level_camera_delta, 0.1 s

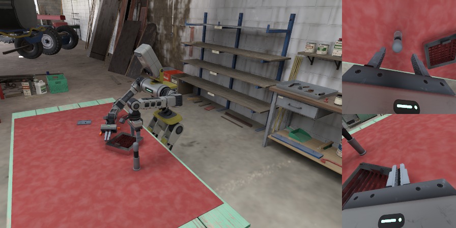R -428 821 1380, 5 40 -91, -100 0 -5, 8. L -191 669 1160, 0 100 0, -53 0 85, 70. Base. Camera 894, 1 40 91, 100 -3 0

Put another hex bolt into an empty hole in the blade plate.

R499509496500500500492 L500500500 B500500500
